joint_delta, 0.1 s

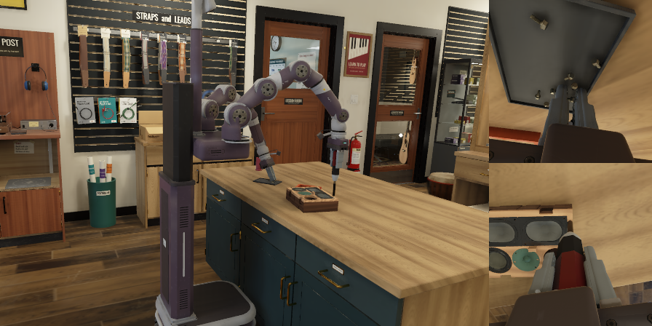R joints 15 46 3 90 0 41 -13, 508 -306 220, 0 0 -100, -4 -100 0, 32. L joints 23 59 44 48 50 32 61, 525 285 20, 25 -33 -91, 80 60 0, 9. Torso joints 772. Base. Camera -626 -1690 554, 43 88 -19, 90 -43 3

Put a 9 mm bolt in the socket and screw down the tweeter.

R500499500500500501500468 L501501502497504501495510 B500500500
